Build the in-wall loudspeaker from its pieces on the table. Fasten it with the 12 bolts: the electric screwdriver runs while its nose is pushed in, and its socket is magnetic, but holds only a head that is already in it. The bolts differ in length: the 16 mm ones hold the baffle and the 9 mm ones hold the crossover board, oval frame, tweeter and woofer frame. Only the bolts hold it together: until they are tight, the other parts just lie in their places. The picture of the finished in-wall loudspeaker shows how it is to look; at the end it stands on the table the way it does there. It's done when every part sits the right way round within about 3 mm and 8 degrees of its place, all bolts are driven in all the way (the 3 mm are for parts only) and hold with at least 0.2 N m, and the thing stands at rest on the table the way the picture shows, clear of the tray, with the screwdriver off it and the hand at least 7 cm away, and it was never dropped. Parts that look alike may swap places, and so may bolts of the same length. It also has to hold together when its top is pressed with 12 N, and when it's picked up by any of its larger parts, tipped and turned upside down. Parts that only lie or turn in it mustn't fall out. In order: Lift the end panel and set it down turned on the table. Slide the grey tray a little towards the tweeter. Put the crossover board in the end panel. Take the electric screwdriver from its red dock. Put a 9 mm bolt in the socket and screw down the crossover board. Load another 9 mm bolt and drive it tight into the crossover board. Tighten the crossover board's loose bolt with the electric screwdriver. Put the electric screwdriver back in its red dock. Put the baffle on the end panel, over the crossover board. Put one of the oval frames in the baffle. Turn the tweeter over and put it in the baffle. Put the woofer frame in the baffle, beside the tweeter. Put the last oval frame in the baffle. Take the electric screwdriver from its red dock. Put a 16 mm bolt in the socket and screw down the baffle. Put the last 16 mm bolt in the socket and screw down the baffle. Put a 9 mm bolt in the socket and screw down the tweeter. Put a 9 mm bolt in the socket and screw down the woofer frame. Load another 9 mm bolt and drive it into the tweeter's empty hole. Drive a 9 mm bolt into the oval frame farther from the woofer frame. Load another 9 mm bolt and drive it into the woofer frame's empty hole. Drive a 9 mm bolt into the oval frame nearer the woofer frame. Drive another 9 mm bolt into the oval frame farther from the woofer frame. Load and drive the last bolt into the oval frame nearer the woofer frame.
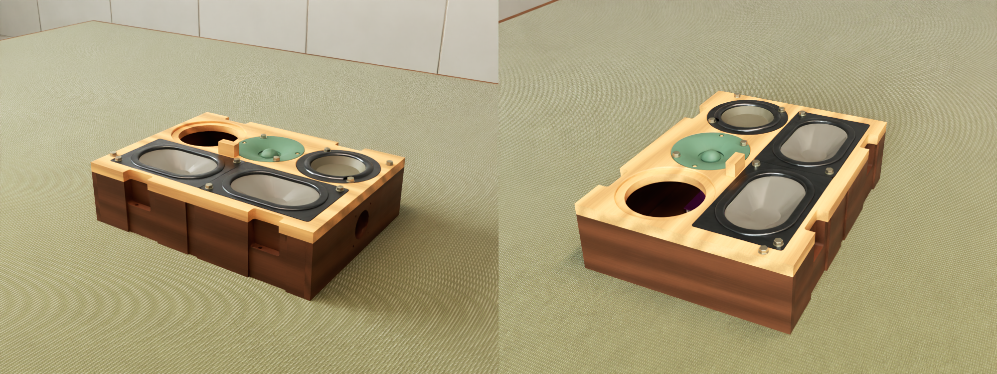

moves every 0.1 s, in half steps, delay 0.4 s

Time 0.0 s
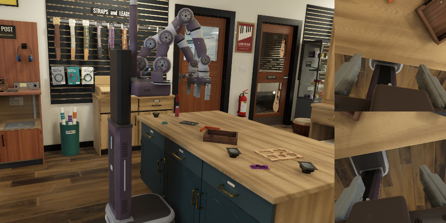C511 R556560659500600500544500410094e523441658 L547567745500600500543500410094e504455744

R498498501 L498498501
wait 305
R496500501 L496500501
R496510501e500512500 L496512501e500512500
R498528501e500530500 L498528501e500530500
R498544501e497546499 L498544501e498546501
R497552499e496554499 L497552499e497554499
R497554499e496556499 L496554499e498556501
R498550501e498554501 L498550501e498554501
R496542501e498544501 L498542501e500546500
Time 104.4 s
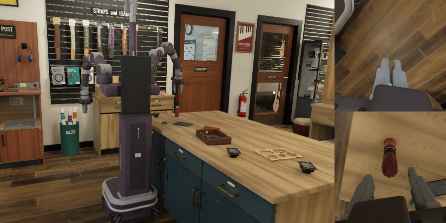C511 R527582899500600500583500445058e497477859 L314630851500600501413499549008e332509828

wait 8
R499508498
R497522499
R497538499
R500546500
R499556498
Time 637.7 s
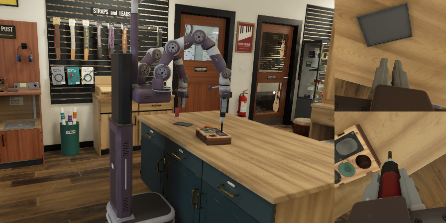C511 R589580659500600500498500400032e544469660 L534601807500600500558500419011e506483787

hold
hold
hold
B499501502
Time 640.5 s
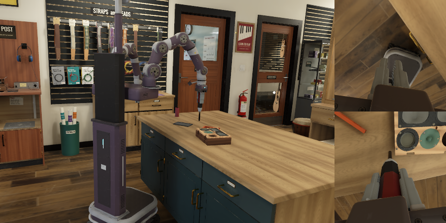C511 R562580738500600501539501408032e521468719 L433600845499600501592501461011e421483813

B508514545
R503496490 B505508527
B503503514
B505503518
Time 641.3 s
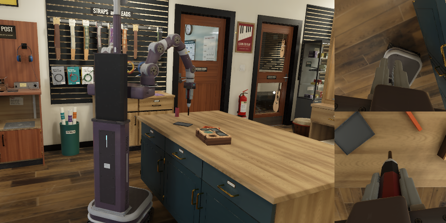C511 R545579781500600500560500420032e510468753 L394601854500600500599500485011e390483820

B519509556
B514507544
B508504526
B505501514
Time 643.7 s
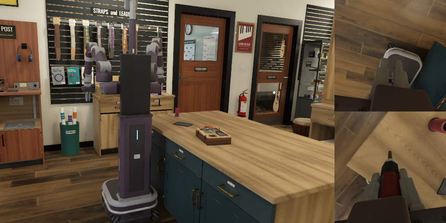C511 R481580900500600500599500483032e474468853 L320601850499600500582501557011e341483821

hold
hold
hold
hold
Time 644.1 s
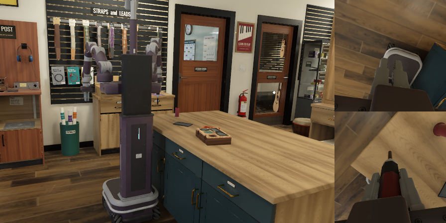C511 R478579902500600500599500485032e472468858 L319601848499600500581500559011e340483820

hold
hold
hold
hold
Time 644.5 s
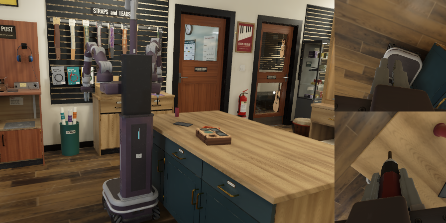C511 R478579903500600500599500485032e472468858 L319601849499600500581501559011e340483820

R501482497
R503468497
R521462495500506500500
R544470493500514500500
R568482496500520500500
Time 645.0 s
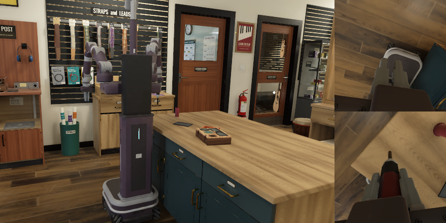C511 R478579902500600500599500485032e472468858 L319601848499600500581501559011e340483820

R585492496500526500500
R595496495500528500500
R599496494501528497500
R599496492501526497500
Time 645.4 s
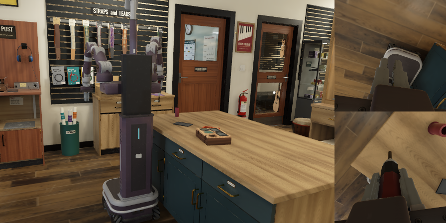C511 R483574902500600500598500480032e474465855 L319601848500600500581500559011e340483820

R599496492499526498500
R595498493499524498500
R588502493501520497500
R566516494502516499500
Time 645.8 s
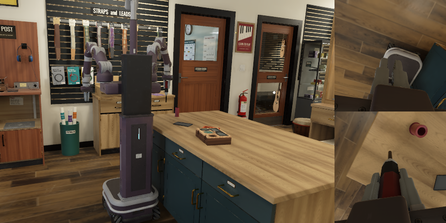C511 R502573901499600500593501462032e483467855 L319601848499600500581501559011e340483820

R539530495502510499500
R516534497
R503528497
R499514498499500498500
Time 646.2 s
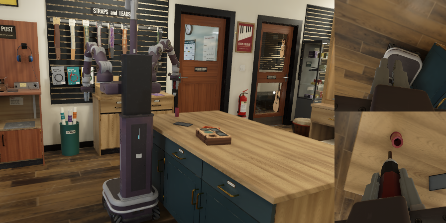C511 R519573900499600500586500448032e494471855 L319601848499600500581501559011e340483820

hold
hold
hold
hold
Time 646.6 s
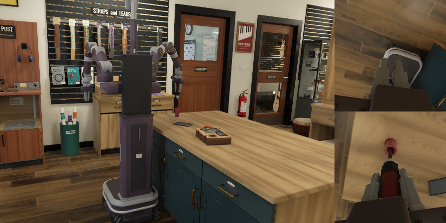C511 R527580900499600501582501443032e498476857 L319601848499600500581501559011e340483820

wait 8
R499498496
R499510496
R498524494
R499536496
R499544496
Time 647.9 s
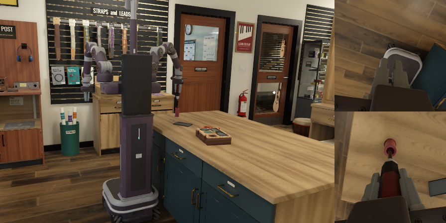C511 R527581900500600500582500443032e498476857 L319601848499600500581501559011e340483820

R499546498
R499546496
R499542496
R499538496
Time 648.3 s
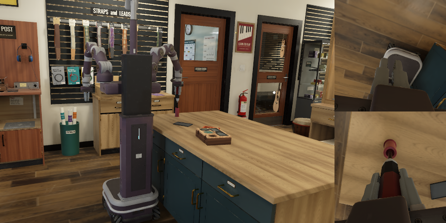C511 R527587900500600500582500443032e499480859 L319601848499600500581501559011e340483820

R499534496
R498530494
R499524496
R499516498
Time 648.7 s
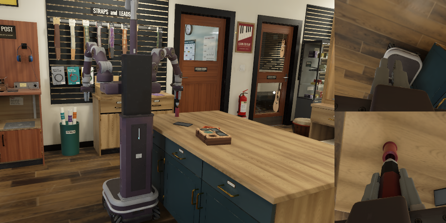C511 R527597899500600500582500443032e502487862 L319601848499600500581501559011e340483820

hold
R499498496
hold
hold
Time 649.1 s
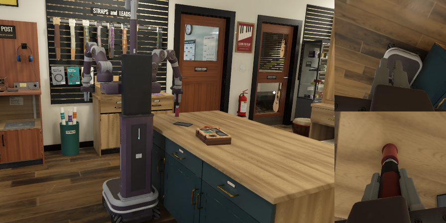C511 R527605899500600500582500443032e503492864 L319601848499600500581501559011e340483820

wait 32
R499500496498500501526
hold
R499498498500500500500
hold
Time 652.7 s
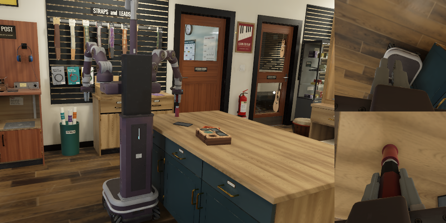C511 R527606899500600501582500443032e503493864 L319601848499600500581501559011e340483820

hold
hold
R499494498
R499478498
R499460498
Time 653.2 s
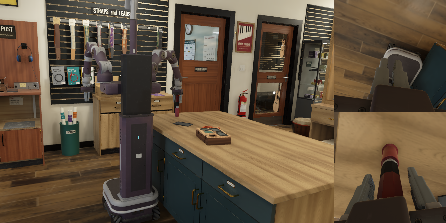C511 R527606899500600500582500443058e503493865 L319601848499600500581501559011e340483820

R499442498
R499428498
R499414498
R499412498
R499430498
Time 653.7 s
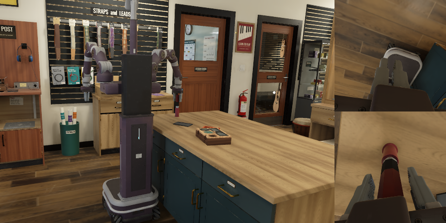C511 R527603899500600500582500443058e502490863 L319601848499600500581501559011e340483820

R499450498
R501466497
R501476497
R499486496
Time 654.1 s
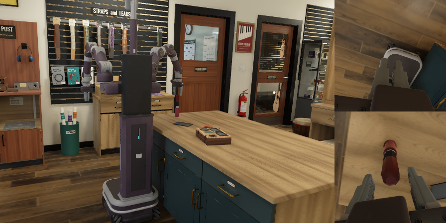C511 R527588899500600501582500443058e499479859 L319601848499600500581501559011e340483820

hold
hold
hold
hold
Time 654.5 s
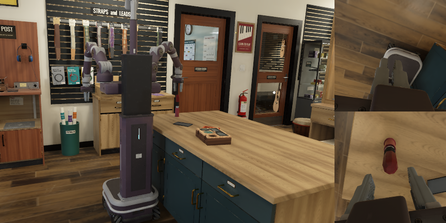C511 R527578899500600500582500443058e498475856 L319601848499600500581501559011e340483820

hold
hold
hold
hold
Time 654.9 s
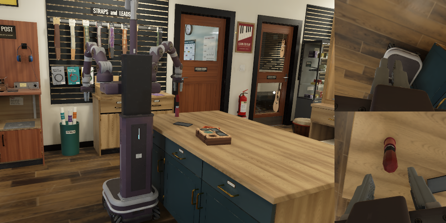C511 R527578899500600500582500443058e497474856 L319601848499600500581501559011e340483820

hold
hold
hold
hold
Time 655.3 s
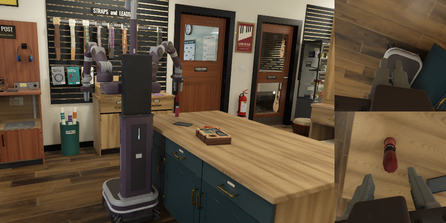C511 R527578899500600500582500443058e497474856 L319601848499600500581501559011e340483820

done
